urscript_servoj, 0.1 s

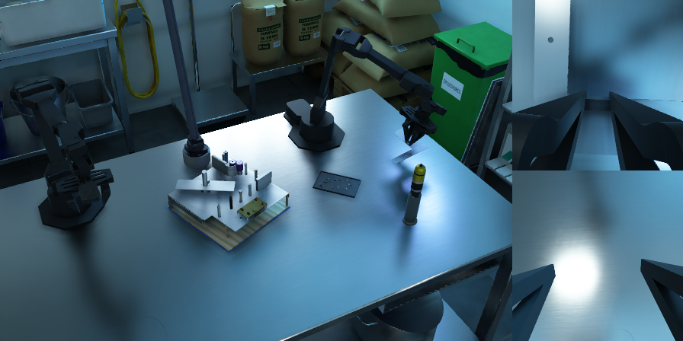R joints 10 -17 113 0 85 10, 322 -425 200, 0 0 -100, 1 100 0, 66. L joints -41 9 106 5 72 51, 335 690 82, -4 -15 -99, -100 -8 5, 17. Camera 1635 -504 1308, -71 32 -63, 42 91 -1
servoj([0.1702, -0.3043, 1.9691, 0.0010, 1.4756, 0.1794]) # right
rq_move(0) # right
servoj([-0.7240, 0.1655, 1.8553, 0.0896, 1.2515, 0.8943]) # left
rq_move(190) # left

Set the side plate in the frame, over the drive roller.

servoj([-0.5994, 0.1567, 1.8280, 0.0851, 1.2601, 1.0451]) # left
rq_move(207) # left
